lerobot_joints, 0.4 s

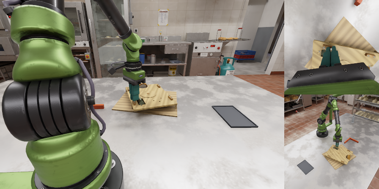R joints -17 26 -40 119 11 51 4, 343 -103 59, -1 0 -100, 81 58 -1, 6. Camera -174 -122 314, 90 -2 -43, -3 -100 -1
{"j1.pos": -17.3, "j2.pos": 26.2, "j3.pos": -39.8, "j4.pos": 118.6, "j5.pos": 10.7, "j6.pos": 50.9, "j7.pos": 3.6, "grip.pos": 7}

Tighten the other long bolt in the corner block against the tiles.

{"j1.pos": -24.3, "j2.pos": 28.8, "j3.pos": -48.6, "j4.pos": 119.5, "j5.pos": 16.7, "j6.pos": 52.2, "j7.pos": 32.6, "grip.pos": 7}
